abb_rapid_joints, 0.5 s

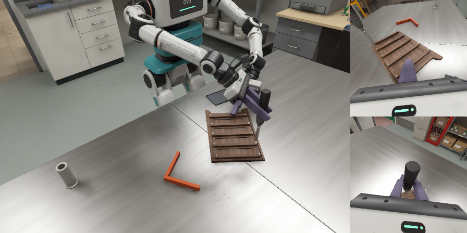R joints 96 26 -116 54 -59 26 -15, 779 -163 178, 66 39 -65, 50 -86 0, 31. L joints 59 15 -78 63 -80 34 -48, 589 -104 37, 25 -78 -57, -95 -30 0, 0. Torso joints 333. Base. Camera 1119 -747 703, -65 41 -64, 58 81 -8
T_ROB_R: MoveAbsJ [96.0,26.1,-116.1,53.6,-59.3,25.6,-14.8], vmax, fine, tool0;
T_ROB_R: g_MoveTo 30.9;
T_ROB_L: MoveAbsJ [59.3,15.0,-77.7,63.3,-79.8,33.6,-48.3], vmax, fine, tool0;
T_ROB_L: g_MoveTo 0.0;
Set_torso [332.7];
Set_base [0.0,0.0,0.0];

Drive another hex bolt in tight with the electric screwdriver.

T_ROB_R: MoveAbsJ [95.2,26.0,-115.6,52.8,-59.1,25.4,-15.7], vmax, fine, tool0;
T_ROB_R: g_MoveTo 0.0;
T_ROB_L: MoveAbsJ [59.1,14.5,-78.3,62.2,-80.1,34.1,-48.3], vmax, fine, tool0;
Set_base [0.0,0.1,0.0];
